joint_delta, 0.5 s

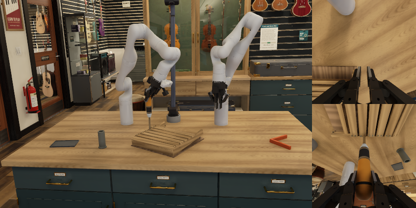R joints 41 34 -4 79 10 100 13, 350 -111 255, -28 -47 -84, 87 -50 -1, 31. L joints -66 26 -96 129 31 58 162, 296 294 195, 0 -1 -100, 50 87 -1, 14. Camera 2002 176 633, -96 -14 -24, -14 99 -4

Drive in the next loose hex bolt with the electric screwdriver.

R507480497481497536496490
